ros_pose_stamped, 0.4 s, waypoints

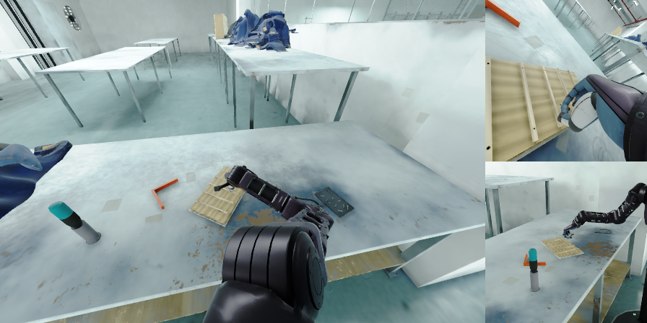R 302 -547 68, 2 -6 -100, 60 -80 7, 0, tips 15 32 90, 16 43 92, 6 36 59, -8 34 53, -18 33 48. Base. Head -70 39. Camera 78 -84 639, 26 -73 -63, -94 -33 0
pose: {position: {x: 0.3020, y: -0.5467, z: 0.0683}, orientation: {x: 0.949, y: 0.315, z: 0.000, w: 0.034}}
gripper: {position: 0.0000}
thumb: {thumb_x: 0.0150, thumb_y: 0.0325, thumb_z: 0.0904}
index: {index_x: 0.0159, index_y: 0.0433, index_z: 0.0917}
middle: {middle_x: 0.0057, middle_y: 0.0365, middle_z: 0.0594}
ring: {ring_x: -0.0083, ring_y: 0.0341, ring_z: 0.0529}
little: {little_x: -0.0182, little_y: 0.0332, little_z: 0.0477}
base: {forward: 0.0000, left: 0.0000, turn_left: 0.000}
head: {pan: -1.230, tilt: 0.682}

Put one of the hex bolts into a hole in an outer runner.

pose: {position: {x: 0.3255, y: -0.5810, z: 0.0706}, orientation: {x: 0.912, y: 0.383, z: -0.109, w: 0.098}}
thumb: {thumb_x: 0.0147, thumb_y: 0.0329, thumb_z: 0.0903}
index: {index_x: 0.0162, index_y: 0.0420, index_z: 0.0908}
middle: {middle_x: 0.0052, middle_y: 0.0365, middle_z: 0.0599}
ring: {ring_x: -0.0082, ring_y: 0.0341, ring_z: 0.0534}
little: {little_x: -0.0181, little_y: 0.0332, little_z: 0.0477}
head: {pan: -1.228, tilt: 0.682}
